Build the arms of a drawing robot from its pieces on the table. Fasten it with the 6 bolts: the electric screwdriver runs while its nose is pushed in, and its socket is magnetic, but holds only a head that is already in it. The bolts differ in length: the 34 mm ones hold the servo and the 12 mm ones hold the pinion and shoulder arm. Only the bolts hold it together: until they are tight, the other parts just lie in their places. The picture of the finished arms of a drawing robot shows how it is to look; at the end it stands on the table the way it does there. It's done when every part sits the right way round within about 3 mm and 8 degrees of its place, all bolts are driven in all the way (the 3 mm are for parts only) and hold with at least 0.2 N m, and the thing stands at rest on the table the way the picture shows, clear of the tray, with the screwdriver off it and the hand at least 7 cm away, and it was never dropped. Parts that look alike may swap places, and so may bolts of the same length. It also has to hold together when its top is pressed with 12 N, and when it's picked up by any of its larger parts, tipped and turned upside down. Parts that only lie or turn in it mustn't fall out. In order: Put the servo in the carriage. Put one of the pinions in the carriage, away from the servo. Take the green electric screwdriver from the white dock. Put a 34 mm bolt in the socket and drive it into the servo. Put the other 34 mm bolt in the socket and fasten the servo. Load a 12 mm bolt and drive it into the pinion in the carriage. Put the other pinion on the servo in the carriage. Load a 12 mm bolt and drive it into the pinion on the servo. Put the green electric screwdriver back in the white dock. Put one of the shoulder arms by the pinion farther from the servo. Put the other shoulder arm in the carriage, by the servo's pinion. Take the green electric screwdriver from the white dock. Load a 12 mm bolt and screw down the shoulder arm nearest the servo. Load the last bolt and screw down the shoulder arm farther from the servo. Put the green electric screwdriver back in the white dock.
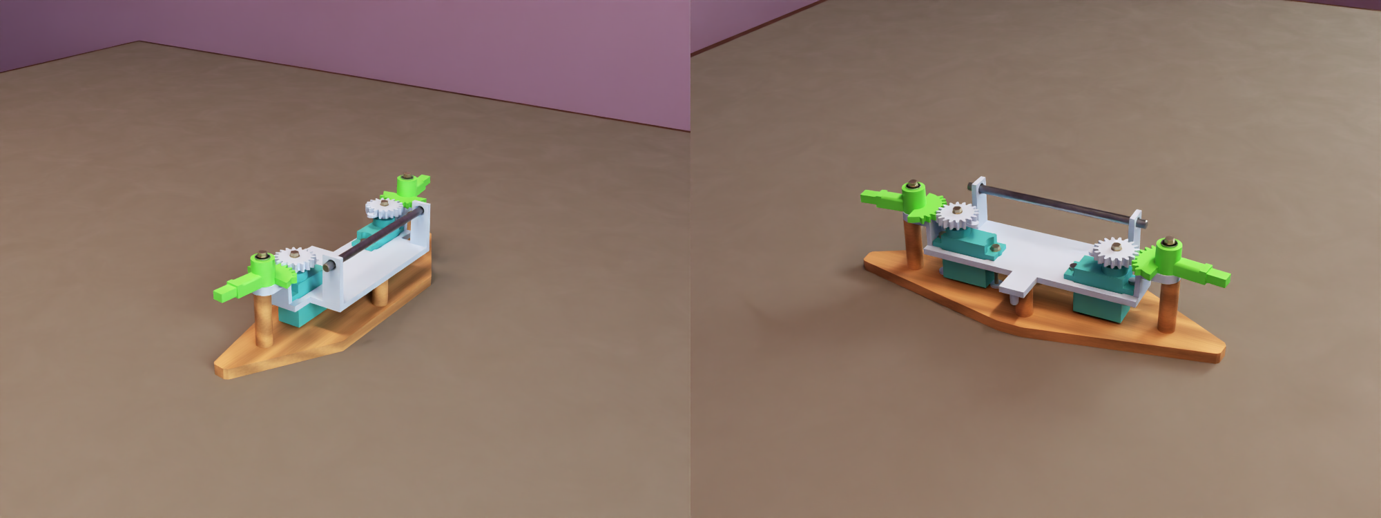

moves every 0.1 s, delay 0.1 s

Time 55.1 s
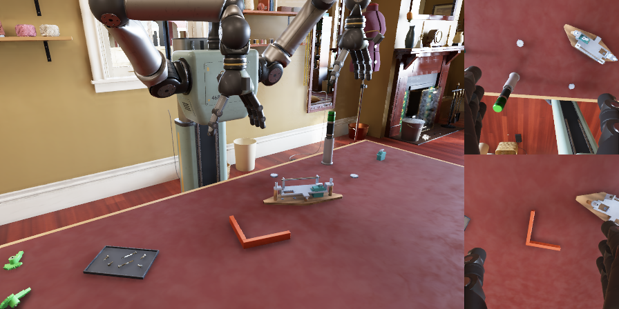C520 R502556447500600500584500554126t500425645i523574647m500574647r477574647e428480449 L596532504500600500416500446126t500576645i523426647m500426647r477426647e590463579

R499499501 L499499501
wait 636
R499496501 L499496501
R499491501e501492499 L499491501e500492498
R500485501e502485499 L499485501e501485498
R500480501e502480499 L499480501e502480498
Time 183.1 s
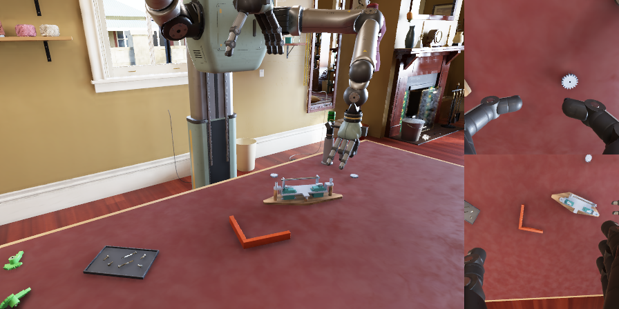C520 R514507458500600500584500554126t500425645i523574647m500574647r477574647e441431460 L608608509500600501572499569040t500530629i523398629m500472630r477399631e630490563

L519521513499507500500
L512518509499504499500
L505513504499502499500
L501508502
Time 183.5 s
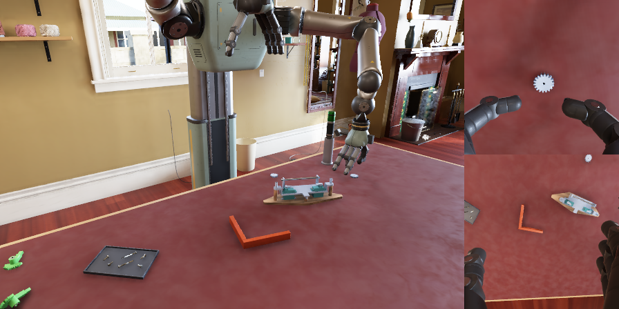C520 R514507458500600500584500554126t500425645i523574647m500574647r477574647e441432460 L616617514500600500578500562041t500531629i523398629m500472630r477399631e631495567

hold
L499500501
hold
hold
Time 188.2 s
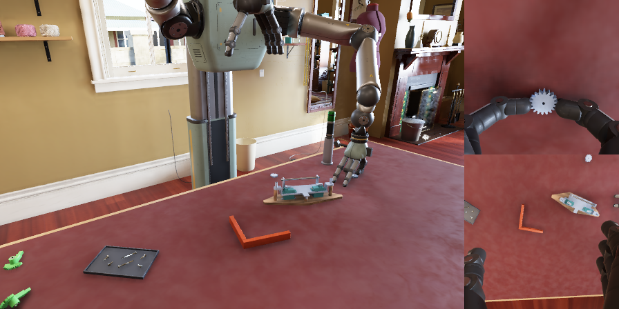C520 R514507458500600500584500554126t500425645i523574647m500574647r477574647e441432460 L615627514499600500579501562023t500523628i523402633m500481628r477401633e629502565

Lt500492497i500506505m500511496r500506505
Lt500491497i500506505r500507505
Li500507505m500511495r500509506
Li500508506r500508506
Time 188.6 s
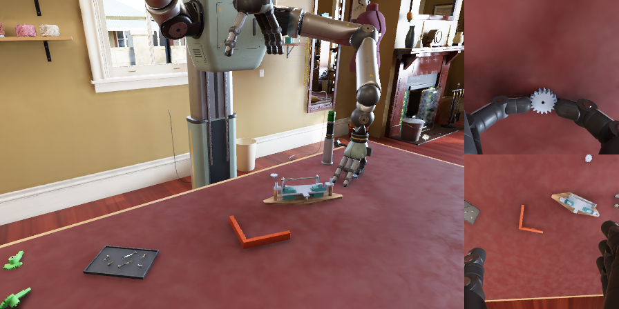C520 R514507458500600500584500554126t500425645i523574647m500574647r477574647e441432460 L615627514499600500579501562023t500522628i523404635m500481629r477404635e629502565

Lm500512495r500507505
hold
L501499503r500507505
L501496504m500512494
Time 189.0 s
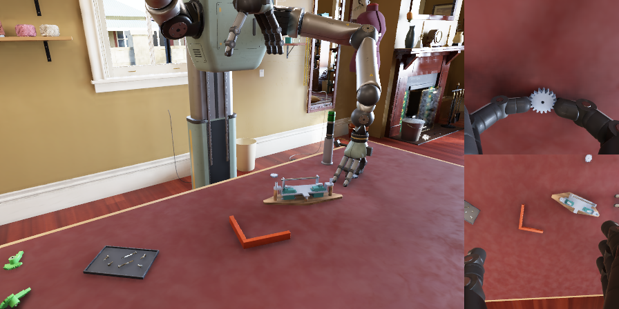C520 R514508458500600500584500554126t500425645i523574647m500574647r477574647e441432460 L615627513498600499579502562022t500522629i523406636m500481630r477406637e629501565

L501491503
L500487502
L499486501
L499489501
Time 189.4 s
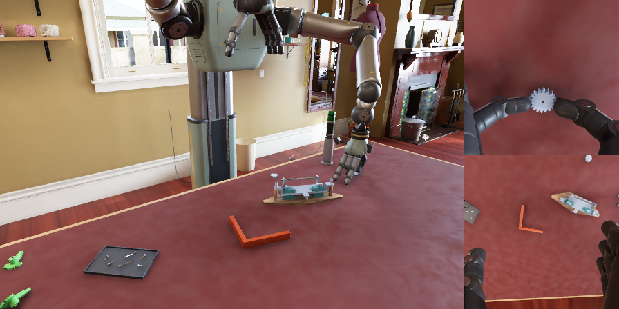C520 R514508458500600500584500554126t500425645i523574647m500574647r477574647e441432460 L615623514499600500578500562022t500522629i523411640m500481630r477413641e630499567

hold
hold
L499499500
hold
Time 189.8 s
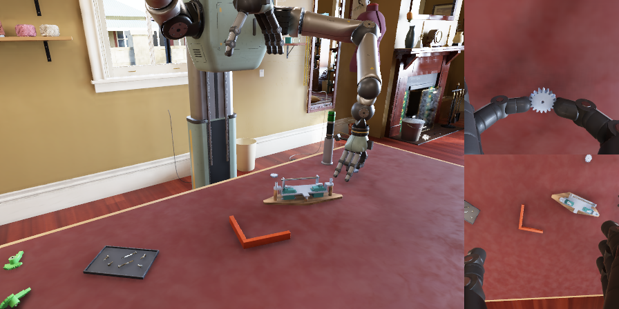C520 R514507458500600500584500554126t500425645i523574647m500574647r477574647e441432460 L615621514500600501578500562022t500522629i523411640m500481630r477413641e630498567

hold
Lm500513493
hold
hold
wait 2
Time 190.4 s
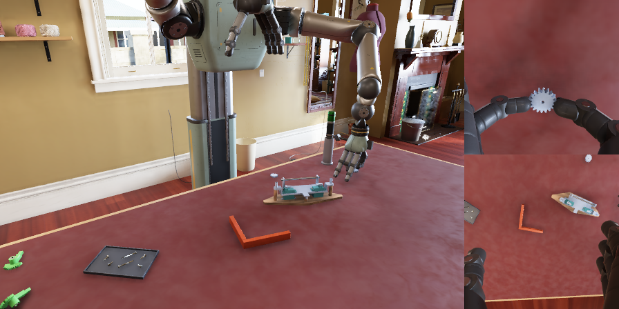C520 R514508458500600500584500554126t500425645i523574647m500574647r477574647e441432460 L615621514500600501578500562022t500522629i523411640m500481630r477413642e630498566

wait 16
L498496499
L495493496500499500500
L490488491500498500500
L485483487500497500500
L480478482499496499500
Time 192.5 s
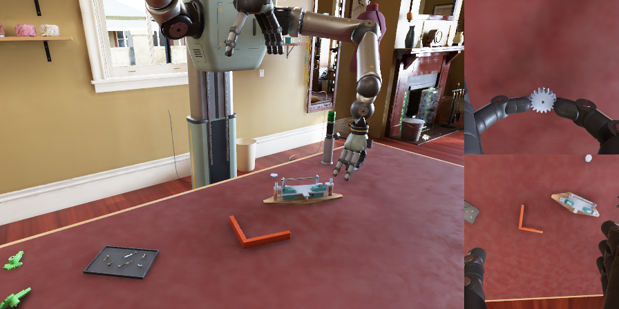C520 R514507458500600500584500554126t500425645i523574647m500574647r477574647e441432460 L612618512500600501577500564022t500522629i523411640m500481630r477413642e630497564

L475476478499495499500e494491480
L471476474500494500500
L469477473500493500500
L468481472500493499500
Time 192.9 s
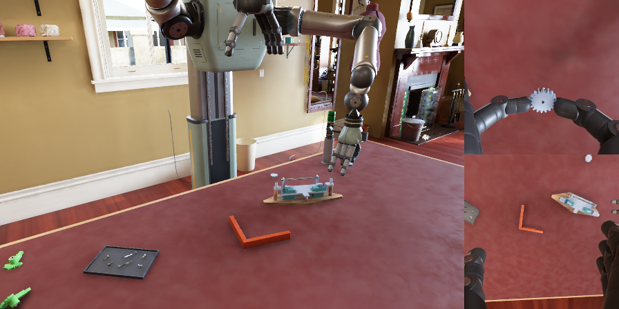C520 R514508458500600500584500554126t500425645i523574647m500574647r477574647e441432460 L601608501500600500572500570022t500522629i523411640m500481630r477413642e627493555

L466485470500493499500
L466490469500493500500e479501465
L466494469500493500500
L468500469499493500500t500492497
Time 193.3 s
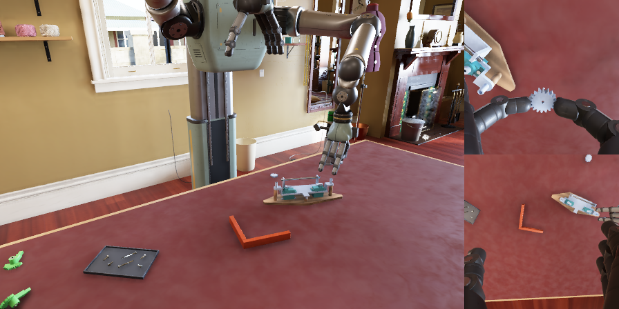C520 R514508458500600500584500554126t500425645i523574647m500574647r477574647e441432460 L587602488501600500564500577022t500522629i523411640m500481630r477413642e618494541

L469505470499493500500
L473510474499494500500
L478514480499495500500t500492496e474511478
L485515487499496500500
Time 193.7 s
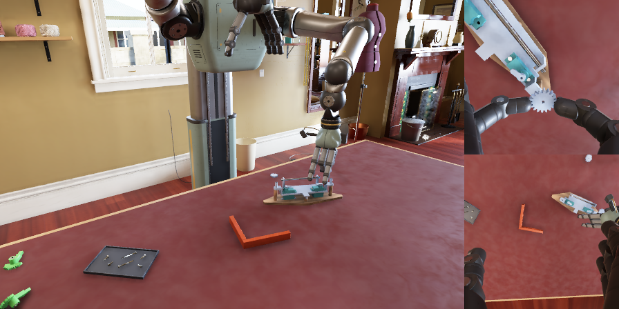C520 R514507458500600500584500554126t500425645i523574647m500574647r477574647e441431460 L573606475501600499555500584022t500522630i523411640m500482629r477413642e606499530

L491514493
L497511498
L500506500
hold
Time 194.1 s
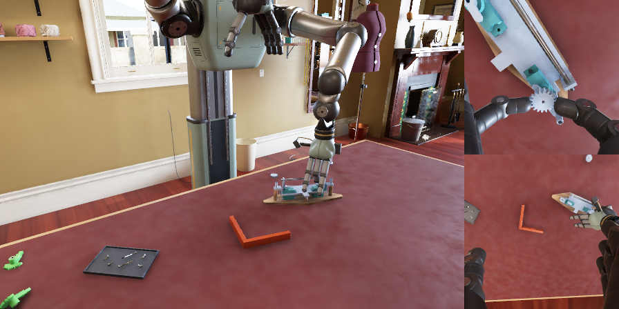C520 R514508458500600500584500554126t500425645i523574647m500574647r477574647e441431460 L571611472501600499554500584022t500522630i523411640m500482629r477413642e603502528

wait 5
Lt500491495
hold
hold
hold
hold
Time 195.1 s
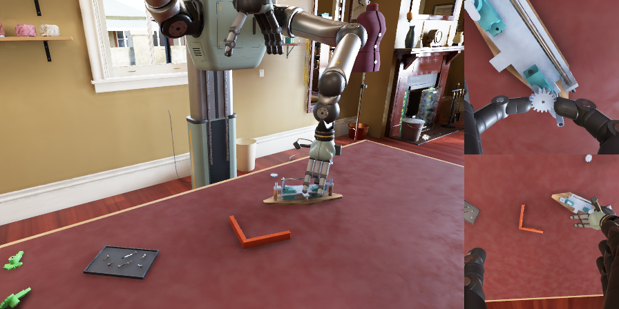C520 R514508458500600500584500554126t500425645i523574647m500574647r477574647e440431460 L571611473501600499554501584022t500522630i523411640m500482629r477413642e603502528

hold
hold
Lm500512494
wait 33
L499500501501499498500
L499501501503499495500
L499502502
L499502502501500498500
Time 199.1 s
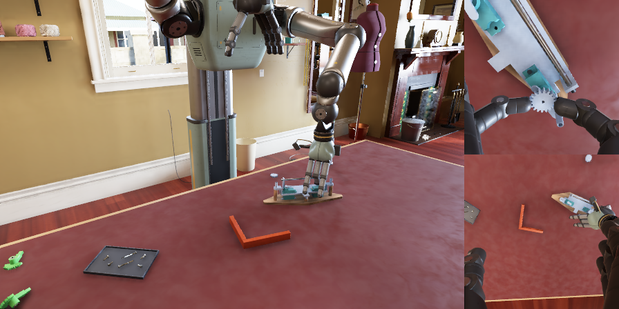C520 R514508458500600500584500554126t500425645i523574647m500574647r477574647e441431460 L571612473505600501553496585022t500522630i523411640m500482629r477413642e599502526

hold
hold
hold
hold
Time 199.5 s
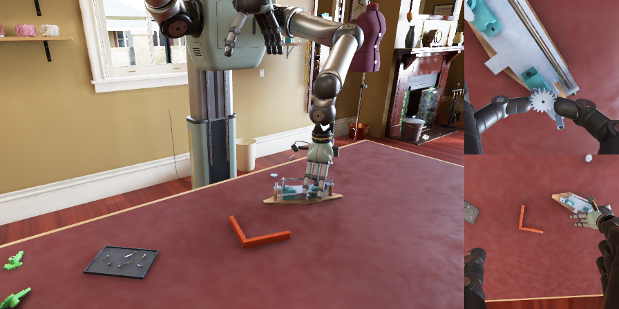C520 R514508458500600500584500554126t500425645i523574647m500574647r477574647e441431460 L571613473506600502553495585022t500522630i523411640m500482629r477413642e599503525

Lm500511495
hold
L500500501
L500501501
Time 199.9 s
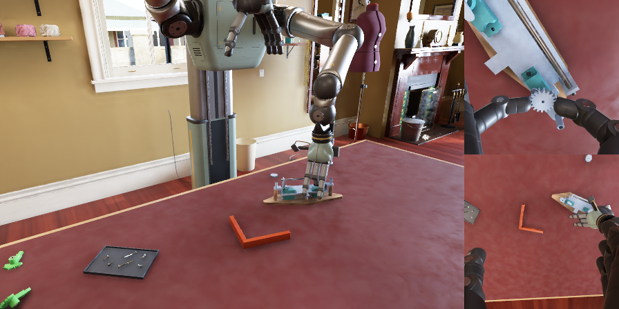C520 R514508458500600500584500554126t500425645i523574647m500574647r477574647e440431460 L571613473506600502553495585022t500522630i523411640m500482630r477413642e599503525

L500501501
L501501501
hold
L500501502
L500501503
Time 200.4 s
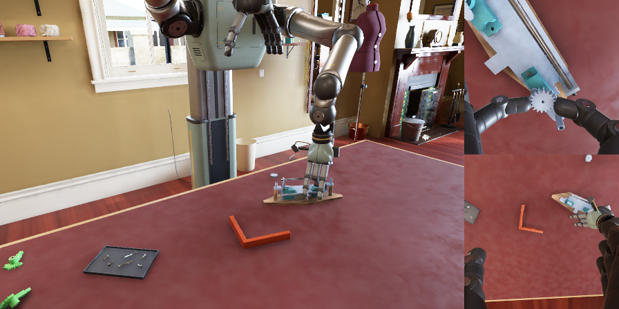C520 R514508458500600500584500554126t500425645i523574647m500574647r477574647e441431460 L571613473506600501553495585022t500522629i523411640m500481630r477413642e599503525

L500500503m500512494
L500500502
L499500501
L499500500
